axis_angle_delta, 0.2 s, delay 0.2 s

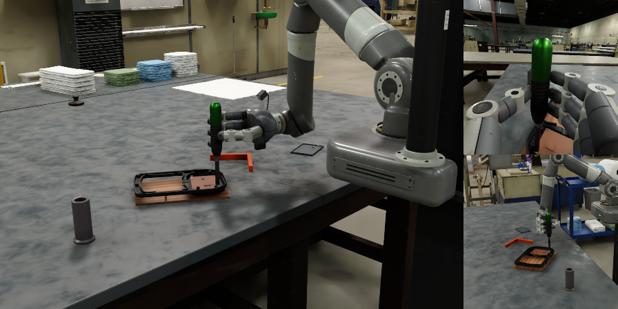R 507 155 169, 14 99 2, 99 -14 0, 24, tips 0 -26 175, 30 22 178, 0 21 178, -30 21 178. Base. Camera -533 1065 542, 70 -64 -30, -68 -73 -1

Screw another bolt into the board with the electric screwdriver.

position: 0.0 0.0 0.1; gripper: 0.9; thumb: 0.0 2.2 -0.8; index: 0.0 -1.3 -0.5; middle: 0.0 -1.3 -0.5; ring: 0.0 -1.2 -0.4
base: 0.0 0.0 0.0
